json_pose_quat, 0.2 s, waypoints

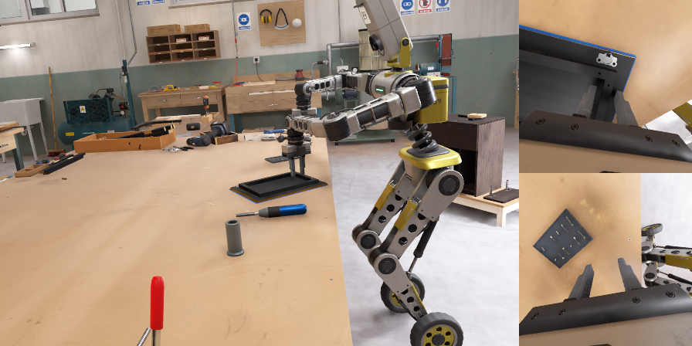R 353 -354 123, 1 0 -100, -99 14 -1, 45. L 442 -49 26, 0 0 -100, -91 -42 0, 34. Base. Camera 696 1739 521, -5 -96 -26, -99 8 -8
{"right": {"position": [0.353, -0.354, 0.123], "rotation": [0.001, -0.656, 0.755, -0.004], "gripper": 0.045}, "left": {"position": [0.442, -0.049, 0.026], "rotation": [0.000, -0.843, 0.538, 0.001], "gripper": 0.034}, "base": [0.000, 0.000, 0.000]}

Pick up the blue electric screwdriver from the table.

{"left": {"position": [0.443, -0.049, 0.047]}}
